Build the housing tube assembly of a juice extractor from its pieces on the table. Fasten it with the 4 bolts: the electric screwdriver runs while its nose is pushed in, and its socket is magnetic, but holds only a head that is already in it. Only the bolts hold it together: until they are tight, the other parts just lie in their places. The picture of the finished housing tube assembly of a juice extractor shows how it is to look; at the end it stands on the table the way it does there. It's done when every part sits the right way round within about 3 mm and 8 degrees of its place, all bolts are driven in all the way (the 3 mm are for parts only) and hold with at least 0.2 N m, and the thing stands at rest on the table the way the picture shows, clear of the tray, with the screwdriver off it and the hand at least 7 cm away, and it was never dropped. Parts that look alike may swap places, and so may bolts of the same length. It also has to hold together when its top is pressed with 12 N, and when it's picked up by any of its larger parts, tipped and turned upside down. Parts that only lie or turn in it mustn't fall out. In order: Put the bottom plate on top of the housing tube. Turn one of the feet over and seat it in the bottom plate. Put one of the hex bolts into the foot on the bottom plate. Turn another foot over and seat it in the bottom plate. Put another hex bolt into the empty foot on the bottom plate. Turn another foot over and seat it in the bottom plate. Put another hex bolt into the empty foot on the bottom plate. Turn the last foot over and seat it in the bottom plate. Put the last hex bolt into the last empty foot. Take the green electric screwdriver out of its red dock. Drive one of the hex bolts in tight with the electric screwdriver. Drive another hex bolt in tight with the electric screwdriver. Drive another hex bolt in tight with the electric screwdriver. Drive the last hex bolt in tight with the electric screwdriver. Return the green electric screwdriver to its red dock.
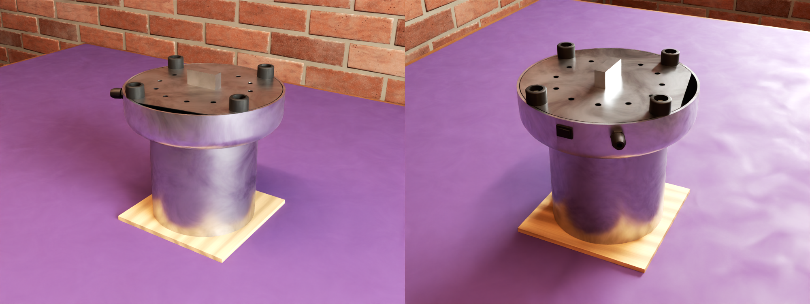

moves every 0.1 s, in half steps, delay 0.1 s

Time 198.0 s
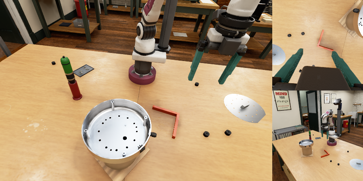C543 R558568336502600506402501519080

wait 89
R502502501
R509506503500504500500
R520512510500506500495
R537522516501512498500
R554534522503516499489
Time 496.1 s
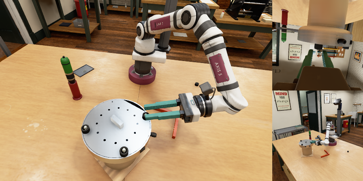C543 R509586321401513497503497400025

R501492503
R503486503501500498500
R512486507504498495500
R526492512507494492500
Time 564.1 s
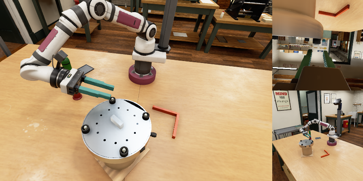C543 R484583333597518486516493598030

R472504530506500534500
R471506532508500537504
R468512533507500539500
R468514533505500538504
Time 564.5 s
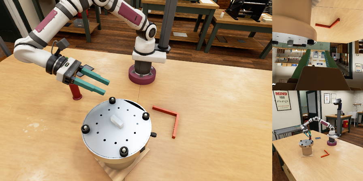C543 R478584339590540486518493598038

R468514533505498538500
R469514531508498537504
R467514531508500537500
R467512532507500539504
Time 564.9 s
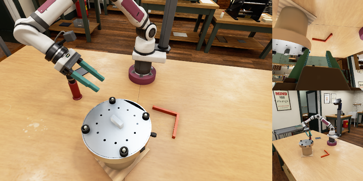C543 R471587346576563488520494598046

R466510534507500539500
R466510534507500539504
R467510532505500538500
R467510532508500537503
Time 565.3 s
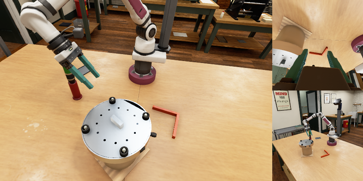C543 R464589353557582491522496597054

R466510534508500537500
R466510534508500537500
R467508532507500539500
R467506532507500539503
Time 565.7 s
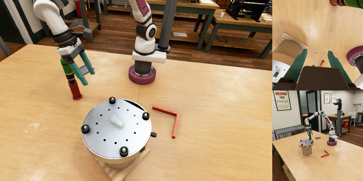C543 R456592360530595495523498597057

R466506534507500539500
R464506534508500537500
R464504534508500537500
R464504534508500537500
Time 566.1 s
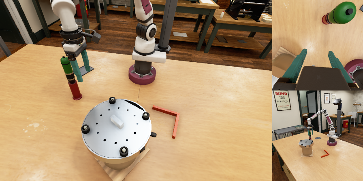C543 R449593366507600498524500597060

R466502534507500539500
R468502533506500536500
R472502530505500532500
R479502522505500526500
